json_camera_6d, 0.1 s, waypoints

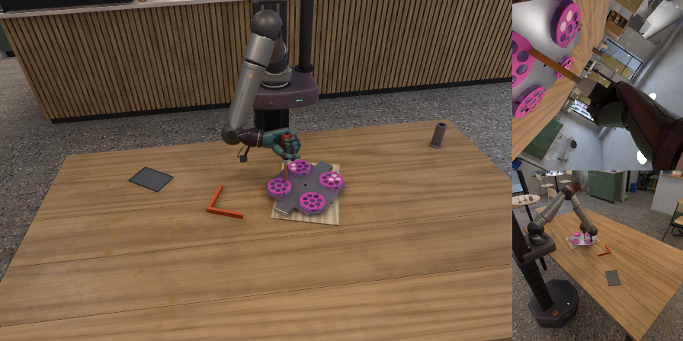R 145 -48 1169, 71 55 -44, 69 -44 58, 0, tips 36 61 104, 20 35 72, 5 34 71, -9 31 66, -22 31 62. Base. Camera 877, -4 -78 -62
{"arm": {"position": [0.145, -0.048, 1.169], "rotation": [-0.122, 0.716, 0.688, 0.690, -0.437, 0.577], "gripper": 0.000, "thumb": [0.036, 0.061, 0.104], "index": [0.020, 0.035, 0.072], "middle": [0.005, 0.034, 0.071], "ring": [-0.009, 0.031, 0.066], "little": [-0.022, 0.031, 0.062]}, "base": [0.000, 0.000, 0.000]}

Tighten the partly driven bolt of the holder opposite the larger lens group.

{"arm": {"position": [0.146, -0.048, 1.170], "rotation": [-0.114, 0.724, 0.681, 0.691, -0.434, 0.577], "gripper": 0.000, "thumb": [0.034, 0.064, 0.102], "index": [0.020, 0.047, 0.057], "middle": [0.006, 0.043, 0.058], "ring": [-0.010, 0.041, 0.052], "little": [-0.021, 0.039, 0.048]}, "base": [0.000, 0.000, 0.000]}
